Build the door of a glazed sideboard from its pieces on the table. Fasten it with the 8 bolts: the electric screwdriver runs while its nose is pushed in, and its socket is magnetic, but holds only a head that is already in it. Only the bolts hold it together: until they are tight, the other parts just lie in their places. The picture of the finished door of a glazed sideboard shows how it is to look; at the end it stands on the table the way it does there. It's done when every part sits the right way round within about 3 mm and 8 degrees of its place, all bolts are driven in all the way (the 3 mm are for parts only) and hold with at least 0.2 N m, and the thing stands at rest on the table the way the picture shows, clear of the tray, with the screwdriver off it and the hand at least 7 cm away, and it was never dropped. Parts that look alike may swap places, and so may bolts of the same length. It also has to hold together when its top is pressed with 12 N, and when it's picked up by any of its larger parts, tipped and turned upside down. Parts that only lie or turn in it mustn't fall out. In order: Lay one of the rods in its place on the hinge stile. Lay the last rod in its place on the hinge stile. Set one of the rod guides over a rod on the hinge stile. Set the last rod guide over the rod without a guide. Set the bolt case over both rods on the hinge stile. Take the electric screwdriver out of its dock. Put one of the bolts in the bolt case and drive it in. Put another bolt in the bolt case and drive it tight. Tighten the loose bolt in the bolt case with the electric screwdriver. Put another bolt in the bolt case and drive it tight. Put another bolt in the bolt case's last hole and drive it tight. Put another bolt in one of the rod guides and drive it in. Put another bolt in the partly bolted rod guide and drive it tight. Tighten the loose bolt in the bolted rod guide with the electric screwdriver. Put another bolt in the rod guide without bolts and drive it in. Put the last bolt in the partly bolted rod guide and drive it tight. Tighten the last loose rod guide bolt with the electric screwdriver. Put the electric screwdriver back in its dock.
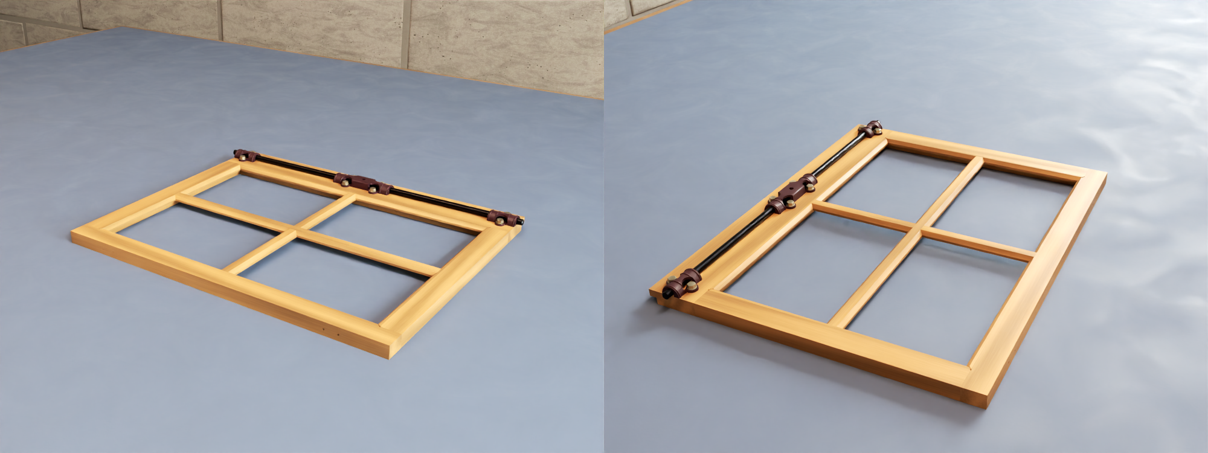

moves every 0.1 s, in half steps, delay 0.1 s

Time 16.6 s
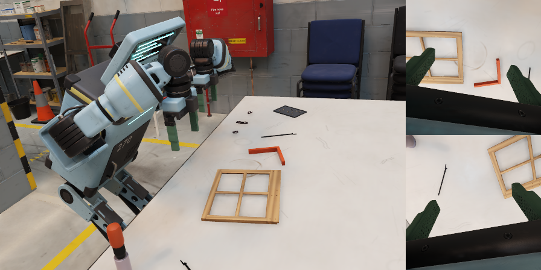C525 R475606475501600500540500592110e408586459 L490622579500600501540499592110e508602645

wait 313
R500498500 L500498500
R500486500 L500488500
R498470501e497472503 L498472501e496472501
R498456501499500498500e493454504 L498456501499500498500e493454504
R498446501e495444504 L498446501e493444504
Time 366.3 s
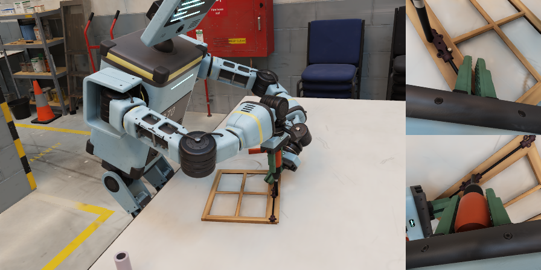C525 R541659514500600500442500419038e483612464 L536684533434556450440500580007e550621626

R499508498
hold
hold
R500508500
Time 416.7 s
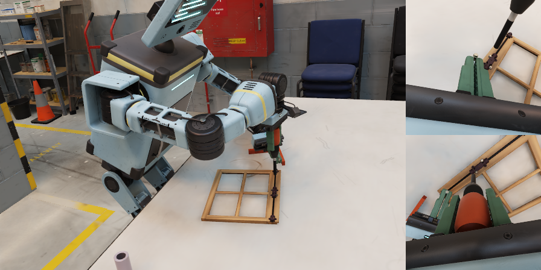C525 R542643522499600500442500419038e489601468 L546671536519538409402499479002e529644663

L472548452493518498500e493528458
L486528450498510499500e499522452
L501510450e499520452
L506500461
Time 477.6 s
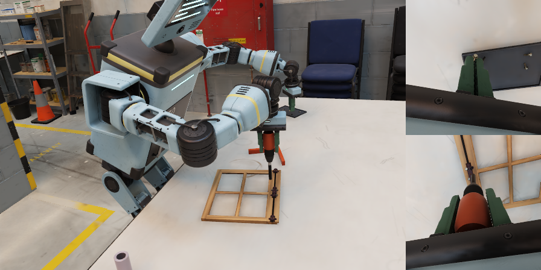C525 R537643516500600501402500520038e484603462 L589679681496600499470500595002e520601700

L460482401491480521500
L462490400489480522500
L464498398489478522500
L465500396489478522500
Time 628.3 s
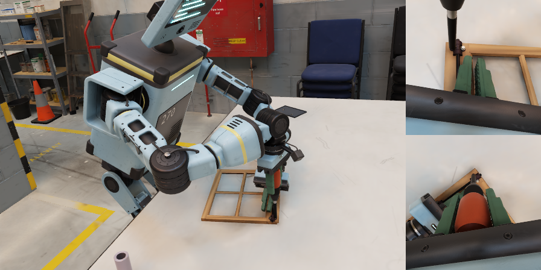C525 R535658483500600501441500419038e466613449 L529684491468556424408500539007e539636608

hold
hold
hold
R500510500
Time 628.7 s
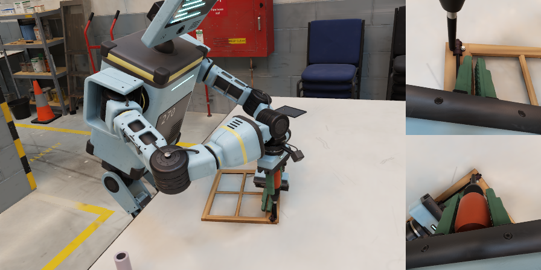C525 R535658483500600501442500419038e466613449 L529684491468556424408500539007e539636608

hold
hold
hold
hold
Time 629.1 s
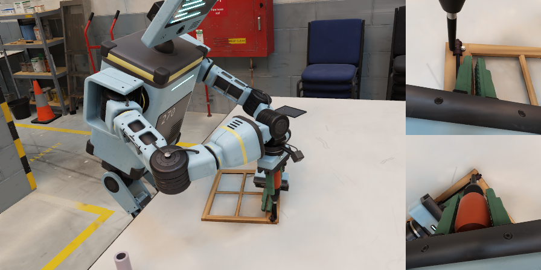C525 R535658483500600501442500419038e466613449 L529684491468556424408500539007e539636608

hold
hold
R500510500
hold
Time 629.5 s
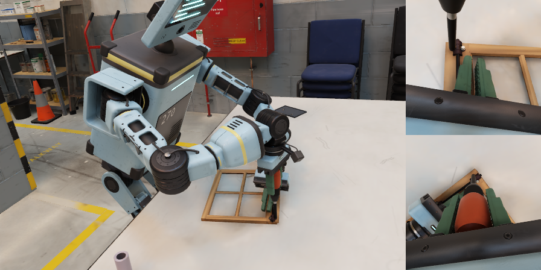C525 R535658483500600501442500419038e466613449 L529684491468556424408500539007e539636608

hold
hold
hold
hold
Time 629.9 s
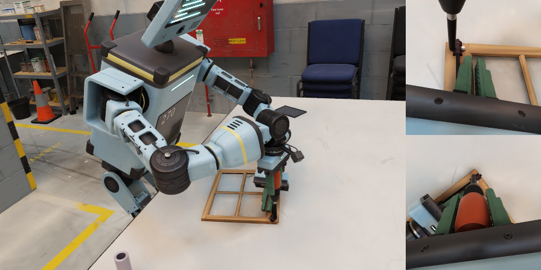C525 R535658483500600501442500419038e466613449 L529684491468556424408500539007e539636608

hold
hold
R500510500
hold
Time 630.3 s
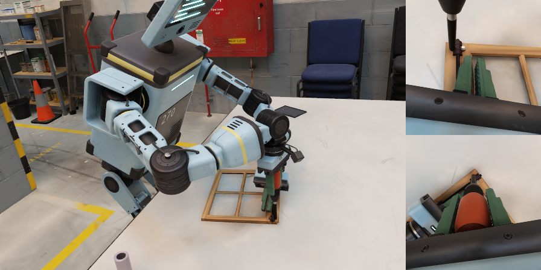C525 R535659483500600501442500419038e466613449 L529684491468556424408500539007e539636608

hold
hold
hold
hold
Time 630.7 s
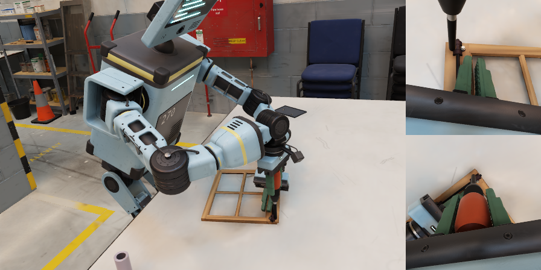C525 R535659483500600501442500419038e466613449 L529684491468556424408500539007e539636608

R500510500
hold
hold
hold
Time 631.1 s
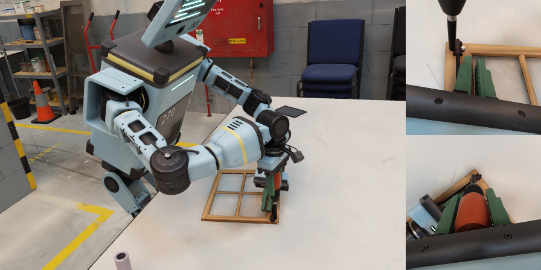C525 R535659483500600501442500419038e466613449 L529684491468556424408500539007e539636608

hold
hold
R500510500
hold
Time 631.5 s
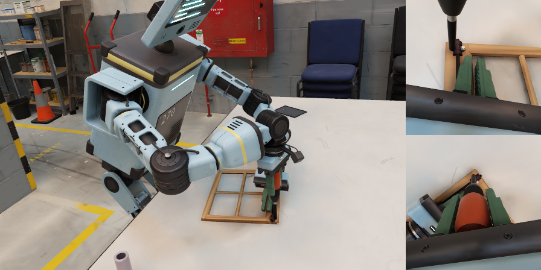C525 R535659483500600500442500418038e466613449 L529684491468556424408500539007e539636608

hold
hold
hold
hold
R500510500
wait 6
Re497540513
hold
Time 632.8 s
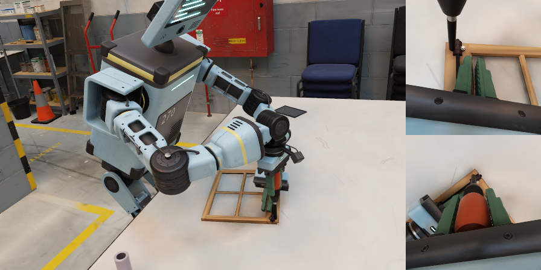C525 R535659483500600500442500419038e466617451 L529684491468556424408500539007e539636608

R500508500
R499502498
R498500499
R498496499
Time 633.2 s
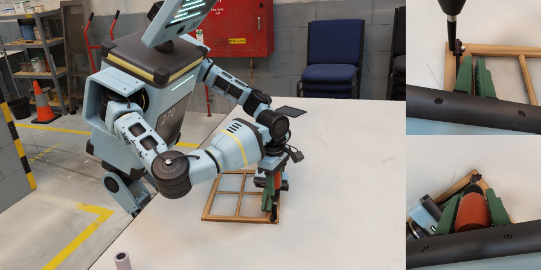C525 R535658483500600501442500419038e466618451 L529684491468556424408500539007e539636608

R500494500
R501490502e503484497
R501486502
R499484502e502480493
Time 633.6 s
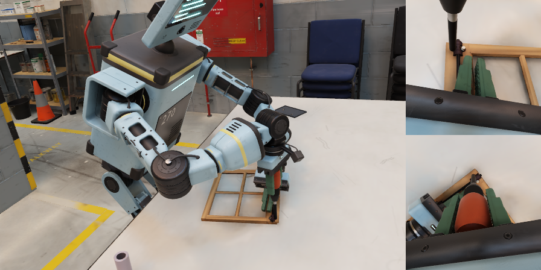C525 R535657483500600501442500419038e466616450 L529684491468556424408500539007e539635608

R496492501
R496494499
R492498502
R490502503
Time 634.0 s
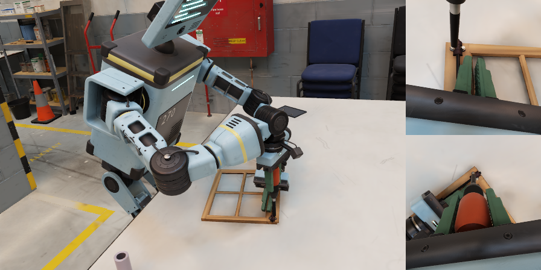C525 R534656483500600501442500419038e466614449 L529684491468556424408500539007e539636608

R490502501
R490502501
R492500500
R494500500
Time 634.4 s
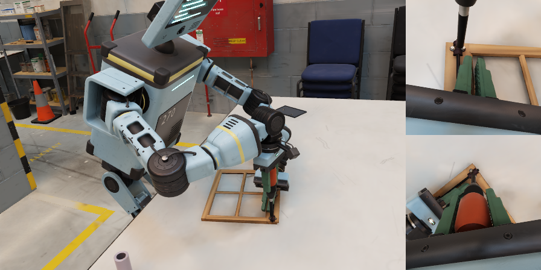C525 R532656484500600501441500419038e464615448 L529684491468556424408500539007e539636608

R496500501
R498500501
hold
hold
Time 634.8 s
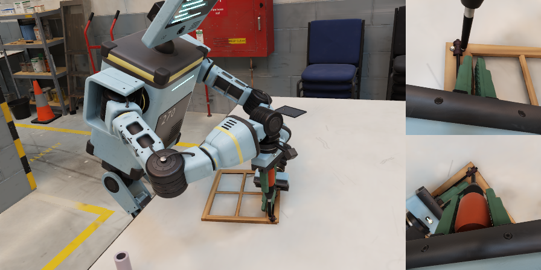C525 R531656484499600501442500419038e464615448 L529684491468556424408500539007e539636608

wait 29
R500502500
R500504500
hold
R502500499
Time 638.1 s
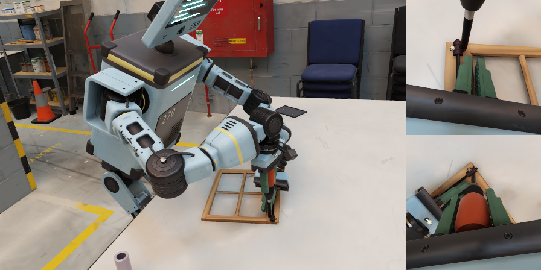C525 R531657484499600501442500419038e464615448 L529684491468556424408500539007e539636608

hold
R501500502
hold
hold
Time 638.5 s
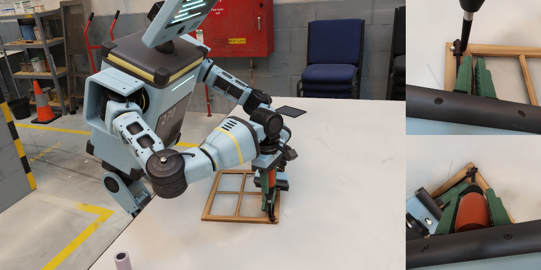C525 R531657484500600501442500419038e464615448 L529684491468556424408500539007e539636608

hold
hold
hold
hold
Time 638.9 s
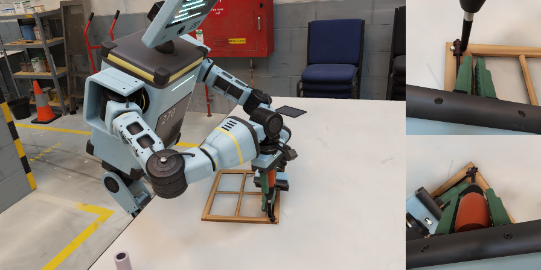C525 R531657484499600501442500419038e464615448 L529684491468556424408500539007e539636608

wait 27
R499498498
R499496496
hold
R502500499
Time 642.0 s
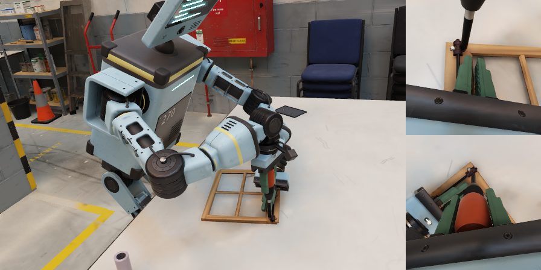C525 R531657484499600501442500419038e463615448 L529684491468556424408500539007e539636608

hold
R500500500
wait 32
R500500500
R500504500
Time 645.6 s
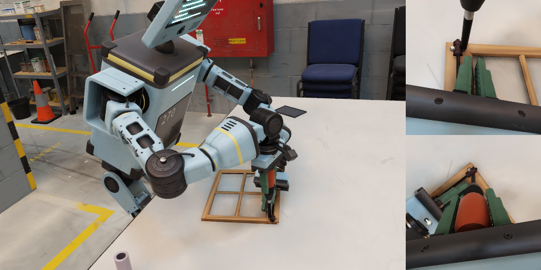C525 R531657484499600501442500419038e463615448 L529684491468556424408500539007e539636608

R500508500
R502512499
hold
hold
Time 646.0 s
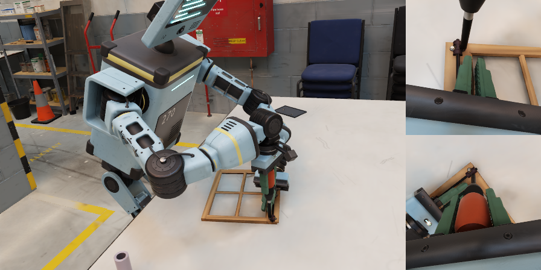C525 R531658484499600501441500419038e464615448 L529684491468556424408500539007e539636608

hold
R500506500
R500508500
hold
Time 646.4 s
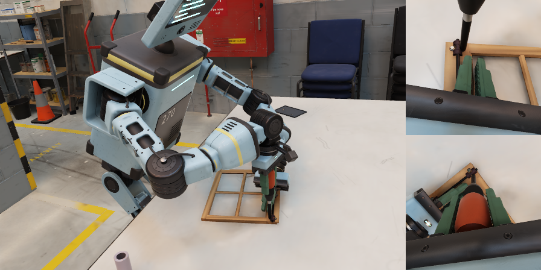C525 R531658484499600501441500419038e464616448 L529684491468556424408500539007e539636608

hold
R499508498
hold
R500508500
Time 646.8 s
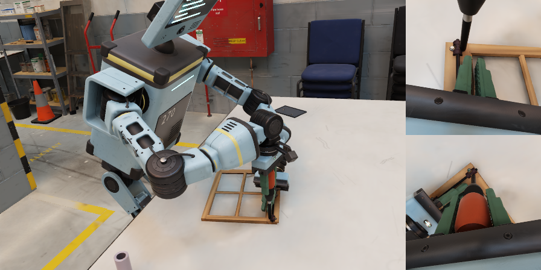C525 R531658484500600501442501419038e463616448 L529684491468556424408500539007e539636608

R500508500
R500510500
hold
hold
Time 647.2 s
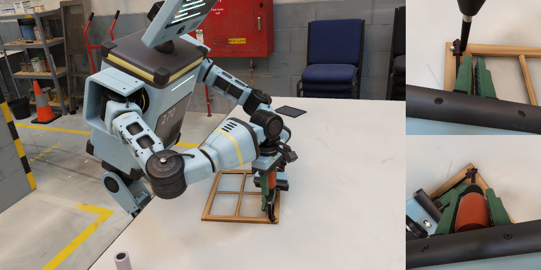C525 R531659484500600501442500419038e463616448 L529684491468556424408500539007e539636608

hold
hold
hold
hold
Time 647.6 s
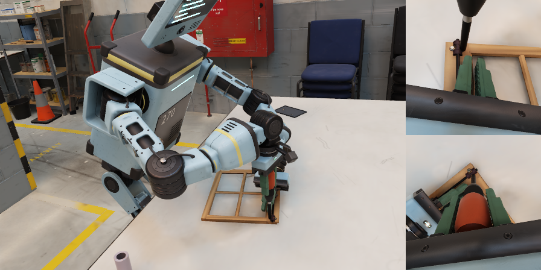C525 R531659484499600501442500419038e463616448 L529684491468556424408500539007e539636608

R500510500
hold
hold
hold
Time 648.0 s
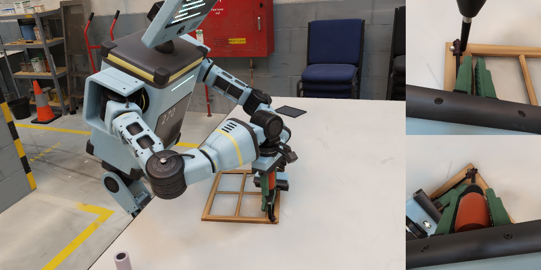C525 R531659484500600501442500419038e463616448 L529684491468556424408500539007e539636608

R499508498500502500500
hold
R499510498
hold
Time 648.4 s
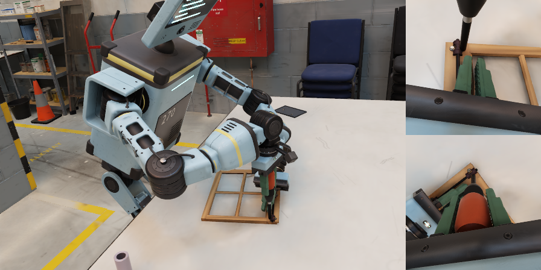C525 R531659484500600501442500419038e463616448 L529684491468556424408500539007e539636608

hold
hold
hold
hold
hold
hold
hold
hold
R500510500
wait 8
Re497534513
R499508498
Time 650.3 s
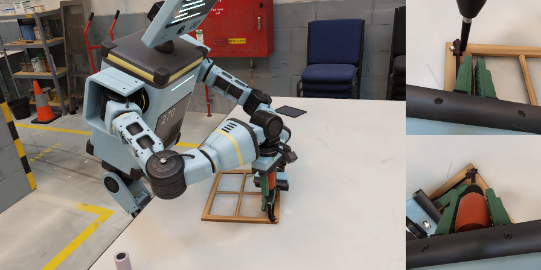C525 R531659484500600500442500419038e463618449 L529684491468556424408500539007e539636608

R499504498
R499500498e498488494
R499498498
R498494499e500484494
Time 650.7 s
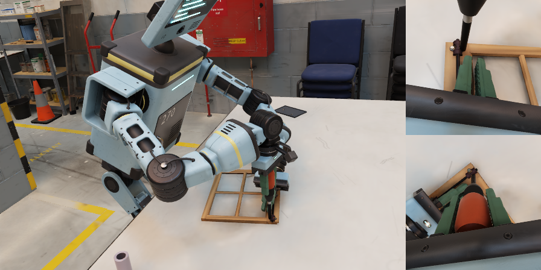C525 R531658484500600501442500419038e463618449 L529684491468556424408500539007e539635608

R498492501
R500486500
R499482498
R499484498
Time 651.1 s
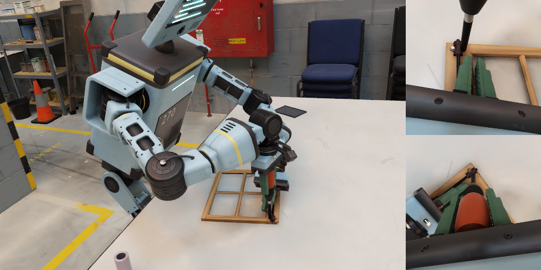C525 R531657484500600501442500419038e463616448 L529684491468556424408500539007e539635608

R500490500e501488498
R502490499
R500490500e500480494
R500490500
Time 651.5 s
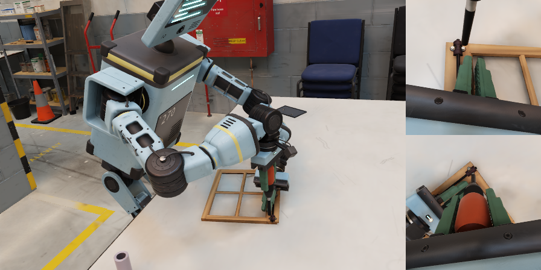C525 R531654484499600501442500419038e464613448 L529684491468556424408500539007e539635608

R500488500
R500490500
hold
hold
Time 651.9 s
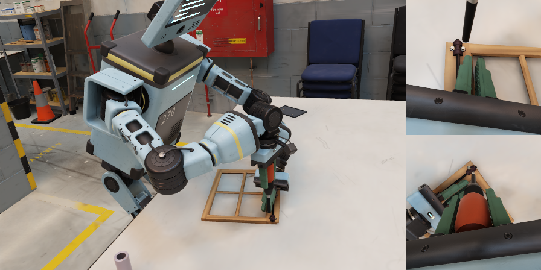C525 R531652484500600501442500419038e464612447 L529684491468556424408500539007e539635608

hold
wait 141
R502494501
R502484501 L499502502
R502476499 L499492502
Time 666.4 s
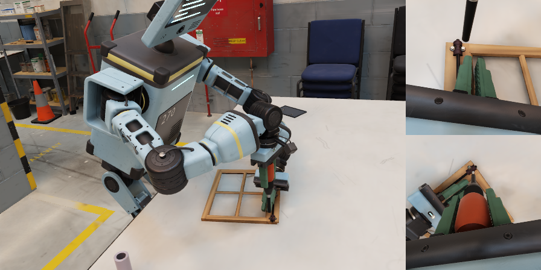C525 R531651484500600501442500419038e464611447 L529684492468557424408500539007e539635608

R500476500e503478495 L501478504
R500482500 L502470508
R500490500 L503470512
R500496500 L505474511
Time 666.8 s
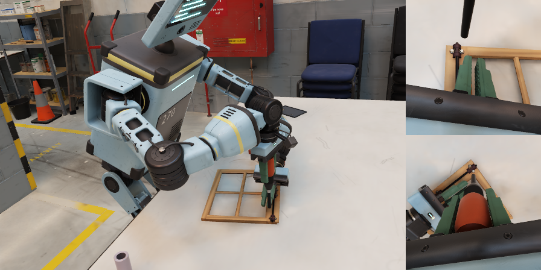C525 R531647484500600501442500419038e465608447 L529678493468557425408500539007e542632610

L502480506
L500486500
L500494500
hold
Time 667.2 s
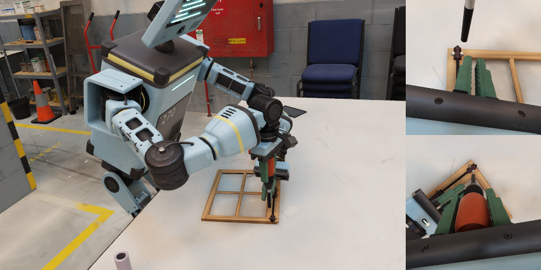C525 R531647484500600501442500419038e465608447 L529675494468557425408500539007e543630611

hold
hold
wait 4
B498504500
B494509500
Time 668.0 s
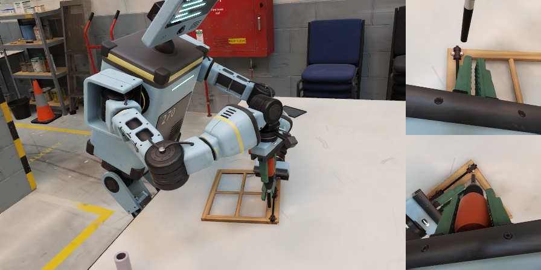C525 R531648484500600501442500419038e465608448 L529675494468557425408500539007e543630612

B490515500
B486520500
B483525500
B481528499
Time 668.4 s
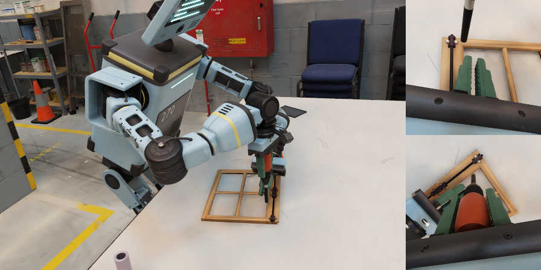C525 R529648494500600501442500419038e463608458 L527675504468557425408500539007e542630622

B480531499
B478533500
B477535500
B476535500
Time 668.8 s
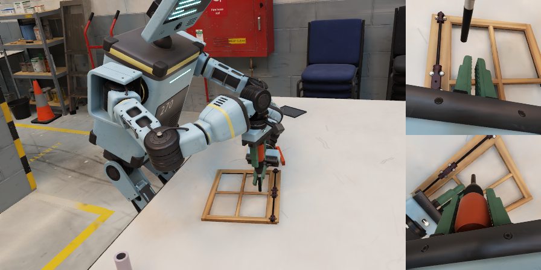C525 R526648511500600501442500419038e460608475 L524675522468557425408500539007e539630639

B477534500
B478533500
B480531499
B482528499
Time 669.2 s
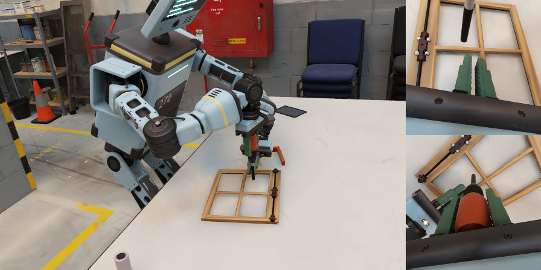C525 R523647529500600501441500419038e457608492 L521675539468557425408500540007e536630657

B484524500
B487519500
B490514500
B494509500
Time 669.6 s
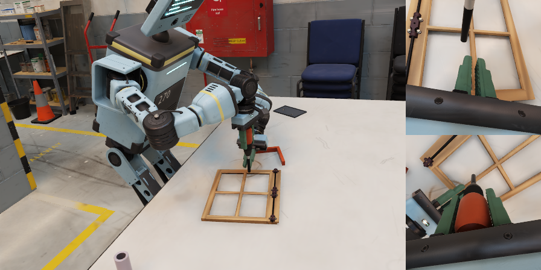C525 R521647540500600500441500419038e455608503 L519675550468557425408500540007e534630667

hold
hold
hold
hold
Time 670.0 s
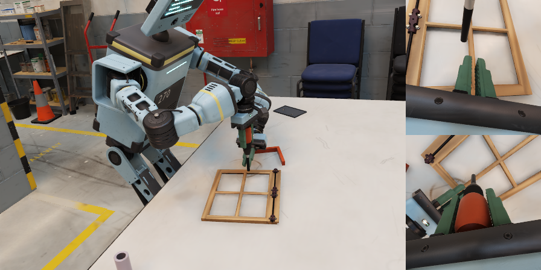C525 R521648540500600501441500419038e455608504 L519675550467557425408500540007e534630668

hold
hold
hold
hold
hold
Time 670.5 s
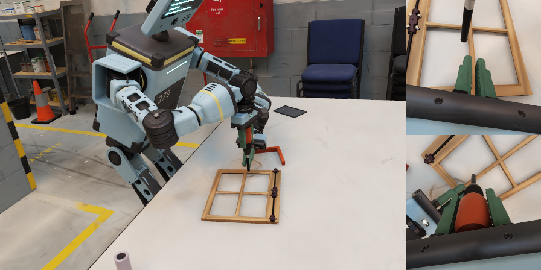C525 R521647540500600501441500419038e455608504 L519675551467557425408500540007e534630668

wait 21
L502500506500498500500
L507500517502492499500
L517500531506482498500e515486533
L526498551512472497500e514492552
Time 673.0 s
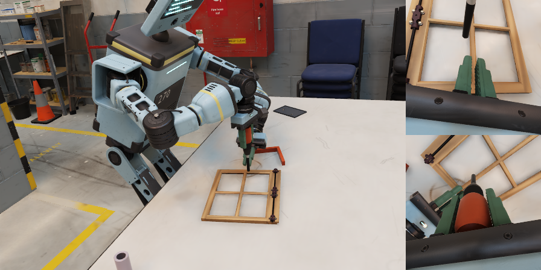C525 R521647540500600501441500419038e455608504 L521675554473559424406500533007e536629672

L535496565513466496500
L540494576516458498500
L546494585518450499500
L548496593518446499500
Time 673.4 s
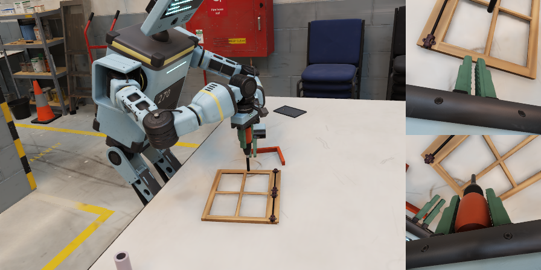C525 R521648540500600501441500419038e455608504 L530674571499569427400500502007e537629688

L548498599519446501500
L547500601518446505500
L547502601518446505500
L545504604519446507500e495494549
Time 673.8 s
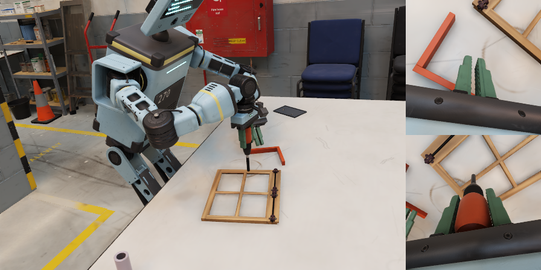C525 R521648540500600501441500419038e455608504 L540674593524578442408500461007e535631702

L543502604517446510500
L543502604518446512500
L542504607516446514500
L542504607515446517500e496480545
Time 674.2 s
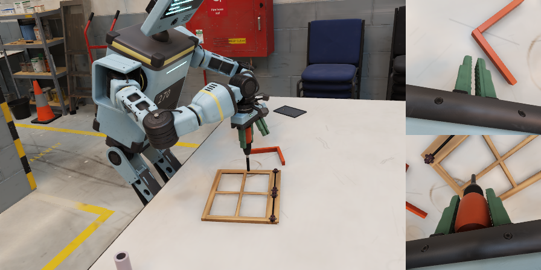C525 R521647540500600501441500419038e455608504 L550674617537586465431500428007e533629713

L541502605513446517500
L541500603511446518500
L539502603509446518500
L536504602507448519500
